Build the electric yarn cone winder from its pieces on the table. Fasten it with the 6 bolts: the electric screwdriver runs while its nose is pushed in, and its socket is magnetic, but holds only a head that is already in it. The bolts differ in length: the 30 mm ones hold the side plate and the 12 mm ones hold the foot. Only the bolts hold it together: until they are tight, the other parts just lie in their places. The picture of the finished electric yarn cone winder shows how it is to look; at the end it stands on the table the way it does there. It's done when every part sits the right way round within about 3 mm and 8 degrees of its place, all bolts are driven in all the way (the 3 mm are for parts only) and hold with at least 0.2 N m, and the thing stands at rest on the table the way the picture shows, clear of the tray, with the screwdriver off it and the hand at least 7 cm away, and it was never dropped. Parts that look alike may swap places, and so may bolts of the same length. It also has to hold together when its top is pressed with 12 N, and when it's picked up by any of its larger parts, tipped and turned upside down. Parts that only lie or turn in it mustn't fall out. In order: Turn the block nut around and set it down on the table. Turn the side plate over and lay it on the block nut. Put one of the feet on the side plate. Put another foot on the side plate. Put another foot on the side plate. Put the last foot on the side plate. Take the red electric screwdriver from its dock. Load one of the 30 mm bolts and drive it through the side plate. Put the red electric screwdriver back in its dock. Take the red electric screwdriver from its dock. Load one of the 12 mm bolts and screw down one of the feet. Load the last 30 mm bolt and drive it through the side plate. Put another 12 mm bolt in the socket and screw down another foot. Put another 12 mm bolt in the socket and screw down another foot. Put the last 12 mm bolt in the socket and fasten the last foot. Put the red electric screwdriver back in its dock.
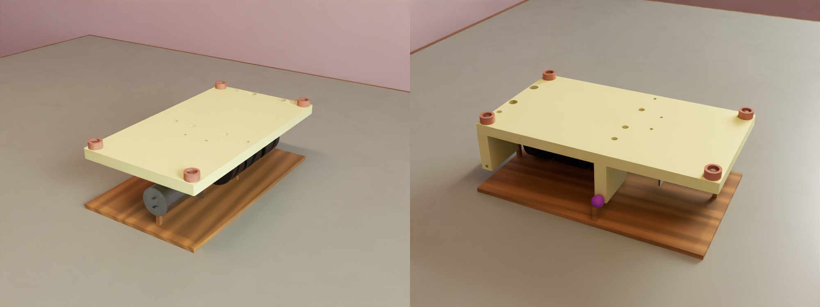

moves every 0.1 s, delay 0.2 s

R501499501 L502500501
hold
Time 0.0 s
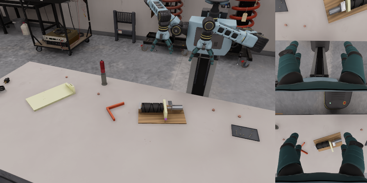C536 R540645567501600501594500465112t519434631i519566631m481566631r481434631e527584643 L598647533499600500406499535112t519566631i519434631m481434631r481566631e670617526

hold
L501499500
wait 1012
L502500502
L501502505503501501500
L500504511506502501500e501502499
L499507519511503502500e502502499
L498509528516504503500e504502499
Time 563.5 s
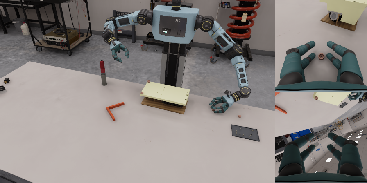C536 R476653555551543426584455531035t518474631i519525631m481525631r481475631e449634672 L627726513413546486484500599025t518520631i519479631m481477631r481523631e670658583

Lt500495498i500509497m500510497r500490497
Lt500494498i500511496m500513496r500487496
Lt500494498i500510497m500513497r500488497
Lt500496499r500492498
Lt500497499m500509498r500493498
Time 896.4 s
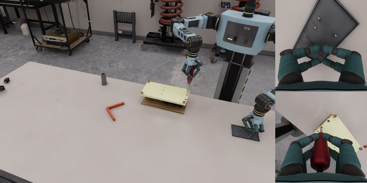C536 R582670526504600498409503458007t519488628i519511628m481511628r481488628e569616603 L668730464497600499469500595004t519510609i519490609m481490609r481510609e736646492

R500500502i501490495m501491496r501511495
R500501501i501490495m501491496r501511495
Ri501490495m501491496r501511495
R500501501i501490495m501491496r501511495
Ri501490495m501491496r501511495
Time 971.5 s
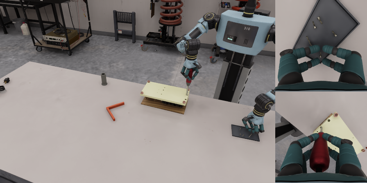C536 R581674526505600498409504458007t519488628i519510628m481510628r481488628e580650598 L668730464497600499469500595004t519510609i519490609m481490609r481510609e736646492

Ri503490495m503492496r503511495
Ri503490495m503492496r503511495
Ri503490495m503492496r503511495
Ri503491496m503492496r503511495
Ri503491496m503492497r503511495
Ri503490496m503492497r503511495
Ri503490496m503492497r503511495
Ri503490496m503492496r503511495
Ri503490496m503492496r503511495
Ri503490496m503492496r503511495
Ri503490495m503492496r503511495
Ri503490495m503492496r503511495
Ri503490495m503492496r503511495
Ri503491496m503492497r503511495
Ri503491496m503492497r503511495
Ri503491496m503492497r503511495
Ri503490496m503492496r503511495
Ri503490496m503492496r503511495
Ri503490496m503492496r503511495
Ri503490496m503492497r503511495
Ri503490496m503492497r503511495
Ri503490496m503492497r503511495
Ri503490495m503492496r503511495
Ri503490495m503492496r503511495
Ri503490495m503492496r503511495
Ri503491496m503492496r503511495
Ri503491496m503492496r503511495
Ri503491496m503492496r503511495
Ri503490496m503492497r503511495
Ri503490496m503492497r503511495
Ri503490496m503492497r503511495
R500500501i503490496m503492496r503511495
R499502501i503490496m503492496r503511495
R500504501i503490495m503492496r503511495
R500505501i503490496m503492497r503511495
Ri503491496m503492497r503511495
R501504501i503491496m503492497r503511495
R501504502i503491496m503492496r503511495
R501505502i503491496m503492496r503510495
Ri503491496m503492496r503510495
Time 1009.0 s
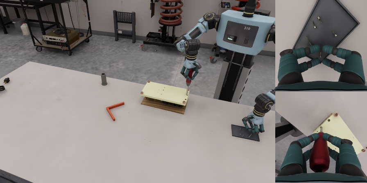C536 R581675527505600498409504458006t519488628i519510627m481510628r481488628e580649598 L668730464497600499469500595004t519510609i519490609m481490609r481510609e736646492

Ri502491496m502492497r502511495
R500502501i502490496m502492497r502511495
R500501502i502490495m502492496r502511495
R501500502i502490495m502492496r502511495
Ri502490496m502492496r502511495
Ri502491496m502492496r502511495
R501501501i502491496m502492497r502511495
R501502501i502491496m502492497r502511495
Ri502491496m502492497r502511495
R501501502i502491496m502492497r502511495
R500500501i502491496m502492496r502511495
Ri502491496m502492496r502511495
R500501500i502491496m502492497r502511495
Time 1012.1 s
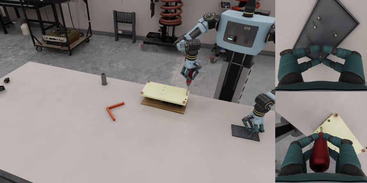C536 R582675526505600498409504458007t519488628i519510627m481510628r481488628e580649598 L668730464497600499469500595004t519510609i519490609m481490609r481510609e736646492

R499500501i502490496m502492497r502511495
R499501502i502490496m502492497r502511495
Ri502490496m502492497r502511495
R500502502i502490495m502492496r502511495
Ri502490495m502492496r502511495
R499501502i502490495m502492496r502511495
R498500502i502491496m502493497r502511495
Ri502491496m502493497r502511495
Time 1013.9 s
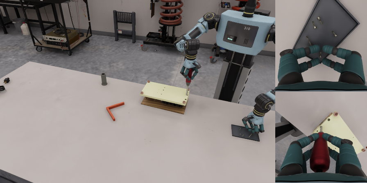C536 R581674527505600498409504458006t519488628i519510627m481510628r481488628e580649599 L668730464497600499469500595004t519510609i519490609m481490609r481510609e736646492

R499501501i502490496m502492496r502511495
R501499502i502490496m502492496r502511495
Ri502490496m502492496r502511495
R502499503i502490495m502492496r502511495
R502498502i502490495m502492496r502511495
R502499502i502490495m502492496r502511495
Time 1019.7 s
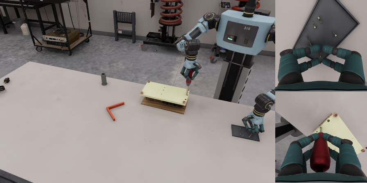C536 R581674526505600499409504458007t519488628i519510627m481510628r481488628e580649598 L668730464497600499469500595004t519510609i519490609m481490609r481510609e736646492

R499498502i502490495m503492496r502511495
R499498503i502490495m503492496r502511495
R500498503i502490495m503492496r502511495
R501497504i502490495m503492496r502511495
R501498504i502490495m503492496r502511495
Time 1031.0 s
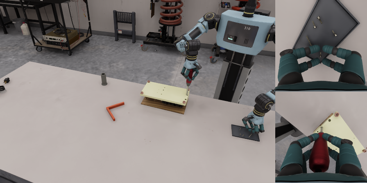C536 R582676527505600498409504458006t519488628i519510627m481510628r481489628e579649599 L668730464497600499469500595004t519510609i519490609m481490609r481510609e736646492

R499506503i502491496m503492496r502511495
R498506502i502491496m503493497r502511495
Ri502491496m502492497r502510495
R498506501i502491496m502492497r502510495
Ri502491496m502492497r502510495
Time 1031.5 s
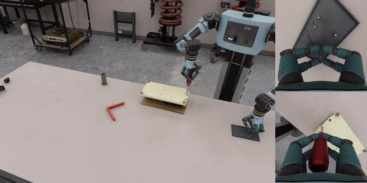C536 R582676528505600498410504458006t519487628i519510627m481510627r481489628e579649600 L668730464497600499469500595004t519510609i519490609m481490609r481510609e736646492

Ri502491497m502492497r502510496
R500505501i502491497m502492497r502510496
R500506501i502491497m502492497r502510496
Ri502491497m502492497r502510496
Ri502491497m502492498r502510496
Ri502491497m502492498r502510496
Ri502491497m502492498r502510496
Ri502491496m502492497r502510496
Ri502491497m502493497r502511496
Ri502491497m502493497r502511496
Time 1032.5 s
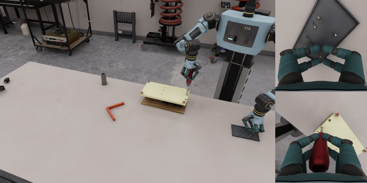C536 R582676527505600498409504458006t519488628i519510627m481510627r481488627e579649599 L668730464497600499469500595004t519510609i519490609m481490609r481510609e736646492

Ri502491497m502493497r502511496
Ri502491496m502493497r502511495
Ri502491496m502493497r502510495
Ri502491496m502493497r502510495
Ri502491497m502493497r502510496
Ri502491497m502493497r502510496
Ri502491496m502493497r502510496
Ri502491496m502493497r502510496
Ri502491496m502493497r502510496
R500507502i502491497m502493498r502510496
Ri502491497m502493498r502510496
R500506502i502491497m502493498r502510496
Ri502491497m502493498r502510496
Ri502491496m502493497r502510496
R499507502i502491496m502493497r502510496
Ri502491496m502493497r502510496
Ri502492497m502493498r502510496
R499506502i502492497m502493498r502510496
Ri502492497m502493498r502510496
Ri502492497m502493497r502510496
R499507501i502492497m502493497r502510496
Ri502492497m502493497r502510496
Ri502492497m502493498r502510496
R500506502i502492497m502493498r502510496
Ri502492497m502493498r502510496
Ri502492497m502493497r502510496
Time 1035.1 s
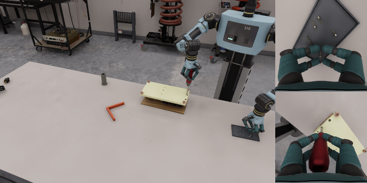C536 R582676527505600498409504458006t519488628i519510627m481510627r481488627e579649599 L668730464497600499469500595004t519510609i519490609m481490609r481510609e736646492

Ri502492497m502493497r502510496
R499507502i502492497m502493497r502510496
Ri502492497m502493498r502510496
Ri502492497m502493498r502510496
R499506501i502492497m502493498r502510496
Rt499506498i502492497m502493497r502510496
Ri502492497m502493497r502510496
R500507502i502492497m502493497r502510496
Ri502492497m502493498r502510496
Ri502492497m502493498r502510496
R499506502i502492497m502493498r502510496
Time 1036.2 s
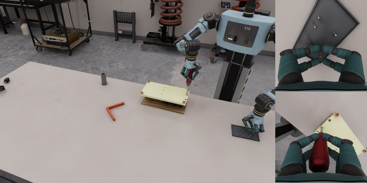C536 R582676527505600498409504458006t518488628i519510627m481510627r481488627e579649599 L668730464497600499469500595004t519510609i519490609m481490609r481510609e736646492

Ri502492497m502493497r502510496
Ri502492497m502493497r502510496
Ri502492497m502493497r502510496
Ri502492497m502493498r502510496
Ri502492497m502493498r502510496
Ri502492497m502493498r502510496
R500507501i502492497m502493497r502510496
Ri502492497m502493497r502510496
Ri502492497m502493497r502510496
R499506502i502492497m502493498r502510496
R499506502i502492497m502493498r502510496
Ri502492497m502493498r502510496
Ri502492497m502493497r502510496
Ri502492497m502493497r502510496
Ri502492497m502493497r502510496
Ri502492498m502493498r502510497
Ri502492498m502493498r502510497
Ri502492497m502493498r502510497
Ri502491497m502492497r502510496
Ri502491497m502492497r502510496
Ri502491497m502492497r502510496
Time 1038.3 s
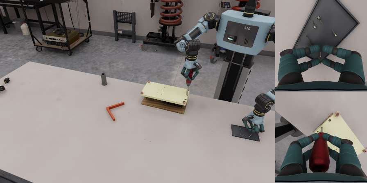C536 R582676527505600498409504458006t518488628i519510627m481511627r481489628e579649599 L668730464497600499469500595004t519510609i519490609m481490609r481510609e736646492

Ri502491497m502492497r502510496e508510498
Ri502491497m502492497r502510496
Ri502491497m502492497r502510496
Ri502491497m502492497r502510496
Ri502491497m502492497r502510496
Ri502491497m502492498r502510496
Ri502491497m502492498r502510496
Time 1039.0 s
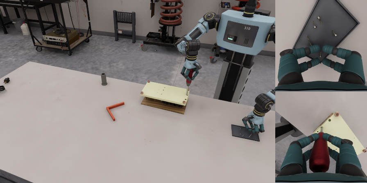C536 R582676527505600498409503458006t518488628i519510627m481510628r481489628e581651599 L668730464497600499469500595004t519510609i519490609m481490609r481510609e736646492

Ri502491497m502492497r502510496
Ri502491497m502492497r502510496
Ri502491497m502492497r502510496
Ri502491497m502493497r502510496
Ri502491497m502493497r502510496
Ri502491497m502492497r502510496
Ri502491497m502492497r502510496
Ri502491497m502492497r502510496
Ri502491497m502492497r502510496
Ri502491497m502492497r502510496
Ri502491497m502492497r502510496
Ri502491496m502492497r502510496
Ri502491496m502492497r502510496
Ri502491497m502492497r502510496
Ri502491497m502492497r502510496
Ri502491497m502492497r502510496
Ri502491497m502492497r502510496
Ri502491497m502492497r502510496
Ri502491497m502492497r502510496
Ri502491497m502492497r502510496
Ri502491497m502492497r502510496
Ri502491497m502492497r502510496
Ri502491497m502492497r502510496
R500502501i502491497m502492497r502510496
R500499502i502491497m502492497r502510496e496495501
R500497502i502491496m502492497r502510496
R500497502i502491496m502492497r502510496e494492502
Ri502491496m502492497r502510496
Ri502491497m502492497r502510496
Ri502491497m502492497r502510496
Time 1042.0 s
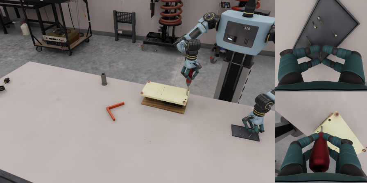C536 R582675527505600498409504458007t518488628i519511627m481511628r481489628e580649599 L668730464497600499469500595004t519510609i519490609m481490609r481510609e736646492

Ri502491497m502492497r502510496
Ri502490496m502492497r502510496
Ri502490496m502492497r502510496
Ri502491496m502492497r502510496
Ri502491496m502492497r502510496
Ri502491496m502492497r502510496
Ri502491496m502492497r502510496
Ri502491496m502492497r502510495
Ri502491496m502492497r502510495
Ri502491496m502492496r502510495
Ri502491496m502492496r502510495
Ri502491496m502492497r502510496
Ri502491496m502492497r502510496
Ri502491496m502492497r502510496
Ri502491496m502492497r502510496
Ri502491496m502492496r502511495
Ri502491496m502492497r502511495
Ri502491496m502492497r502511495
Ri502491496m502492497r502510496
Ri502491496m502492497r502510496
Ri502491496m502492496r502510495
Ri502491496m502492497r502511495
Ri502491496m502492497r502511495
Ri502491496m502492497r502510496
Ri502491496m502492497r502510496
Ri502491496m502492497r502510496
Ri502491496m502492497r502511495
Ri502491496m502492497r502511495
Ri502491496m502492497r502511495
Ri502491496m502492496r502511495
Ri502491496m502492496r502510495
Ri502491496m502492496r502510495
Ri502491496m502492497r502510496
Ri502491496m502492497r502510496
Ri502491496m502492497r502510496
Ri502491496m502492497r502511495
Ri502491496m502492497r502511495
R500503501i502491496m502492497r502511495
R500505501i502491496m502492497r502511495
R500505501i502491496m502492497r502510496
R500505501i502491496m502492497r502510496
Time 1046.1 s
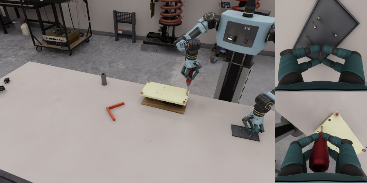C536 R582675527505600498409504458007t518488628i519510628m481511628r481488628e579649599 L668730464497600499469500595004t519510609i519490609m481490609r481510609e736646492

R501505501i502491496m502492497r502510496
Ri502491496m502492497r502510496
R501505502i502491496m502492496r502510495
Ri502491496m502492496r502510495
R500505503i502491497m502492497r502510496
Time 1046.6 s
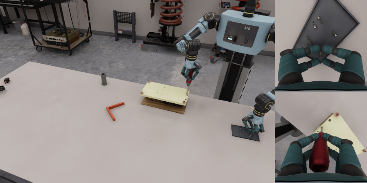C536 R582676527505600498409504458007t518488628i519510627m481511628r481488628e580649599 L668730464497600499469500595004t519510609i519490609m481490609r481510609e736646492

R499506503i502491496m502492497r502510496
Ri502491496m502492497r502510496
R498506502i502491496m502492497r502510496
R498506501i502491497m502492497r502510496
Ri502492497m502492497r502510496
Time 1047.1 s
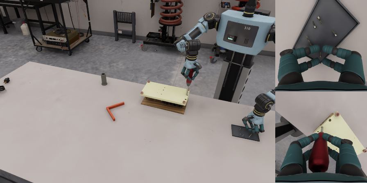C536 R582676528505600498410503458006t518488628i519510627m481511628r481489628e580650600 L668730464497600499469500595004t519510609i519490609m481490609r481510609e736646492

R499506500i502491497m502492497r502510496
Ri502491497m502492497r502510496
Ri502491497m502492497r502510496
R500506501i502491497m502492497r502510496
Ri501491496m502492497r502510496
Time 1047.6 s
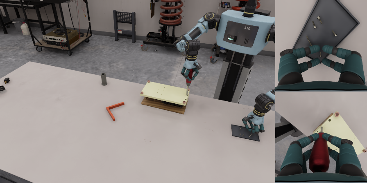C536 R582676527505600498409504458006t518488628i519510627m481511628r481489628e580649599 L668730464497600499469500595004t519510609i519490609m481490609r481510609e736646492

R500506502i501491496m502492497r501510496
Ri501491496m502492497r501510496
Ri501491497m501492497r501510496
Ri501491497m501492497r501510496
Ri501491497m501492497r501510496
Ri501491497m501492497r501510496
Ri501491497m501492497r501510496
Ri501491497m501492497r501510496
Ri501491497m501492497r501510496
Ri501491496m501492497r501510496
Ri501491496m501492497r501510496
Ri501491497m501492497r501510496
Ri501491497m501492497r501510496
Ri501491497m501492497r501510496
Ri501491497m501492497r501510496
Ri501491497m501492497r501510496
Ri501491497m501492497r501510496
Ri501491497m501492497r501510496
Ri501491496m501492497r501510496
Ri501491496m501492497r501510496
Ri501491496m501492497r501510496
Ri501491497m501492497r501510496
Ri501491497m501492497r501510496
Ri501491497m501492497r501510496
Ri501491497m501492497r501510496
R500507502i501491497m501492497r501510496
Ri501491497m501492497r501510496
R500506502i501491496m501492497r501510496
Ri501491496m501492497r501510496
Ri501491497m501492497r501510496
Ri501491497m501492497r501510496
Ri501491497m501492497r501510496
Ri501491497m501492497r501510496
Ri501491497m501492497r501510496
Rt500506498i501491497m501492497r501510496
Ri501491496m501492497r501510496
Ri501491496m501492497r501510496
Ri501491496m501492497r501510496
Ri501491497m501492497r501510496
R499507501i501491497m501492497r501510496
Ri501491497m501492497r501510496
R499506501i501491497m501493497r501510496
Ri501491497m501493497r501510496
Ri501491496m501493497r501510496
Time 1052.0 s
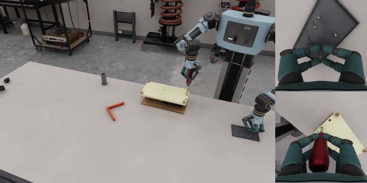C536 R582676527505600498409504458006t519488628i519510627m481511627r481489628e580650599 L668730464497600499469500595004t519510609i519490609m481490609r481510609e736646492

Ri501491496m501492497r501510496
R500506502i501491496m501492497r501510496
Ri501491497m501493498r501510496
Ri501491497m501493497r501510496
Ri501491497m501492497r501510496
Ri501491496m501492497r501510496
R500507502i501491496m501492497r501510496
Ri501491496m501492497r501510496
Ri501491497m501493497r501510496
R499506501i501491497m501493497r501510496
R499506501i501492497m501493497r501510496
Ri501491497m501493497r501510496
Ri501491497m502492497r502510496
Ri502491497m502492498r502510496
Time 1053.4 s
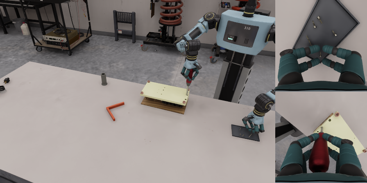C536 R582676527505600498409504458006t519488628i519511627m481511627r481489628e580650599 L668730464497600499469500595004t519510609i519490609m481490609r481510609e736646492

Ri502491497m502492498r502510497
Ri502491497m502492498r502510497
Ri502491496m502492497r502510496
Ri502491497m502492497r502510496
Ri502491497m502492497r502510496
Ri502491497m502492497r502510496
Ri502491497m502492497r502510496
Ri502491497m502492497r502510496
Ri502491497m502492497r502510496
Ri502491497m502492497r502510496e508511498
Ri502491497m502492497r502510496
Ri502491497m502492497r502510496
Ri502491497m502492497r502510496
Ri502491497m502492497r502510496
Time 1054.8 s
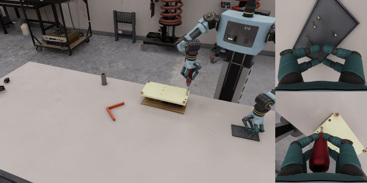C536 R582676527505600498409504458006t519488628i519511627m481511628r481489628e581652599 L668730464497600499469500595004t519510609i519490609m481490609r481510609e736646492

Ri502491497m502492497r502510496
Ri502491497m502492497r502510496
Ri502491497m502492497r502510496
Ri502491497m502492497r502510496
Ri502491497m502492497r502510496
Ri502491497m502492497r502510496
Ri502491497m502492497r502510496
Ri502491497m502492497r502510496
Ri502491497m502492497r502510496
Ri502491497m502492497r502510496
Ri502491497m502492497r502510496
Ri502491497m502492497r502510496
Ri502491497m502492497r502510496
Ri502491497m502492497r502510496
Ri502491497m502492497r502510496
Ri502491497m502492497r502510496
Ri502491497m502492497r502510496
Ri502491497m502492497r502510496
R500503502t499505498i502491497m502492497r502510496
R500500502i502491497m502492497r502510496e496495502
R500498502i502491496m502492497r502510496
R499497502i502491496m502492497r502510496e494492503
Ri502491496m502492497r502510496
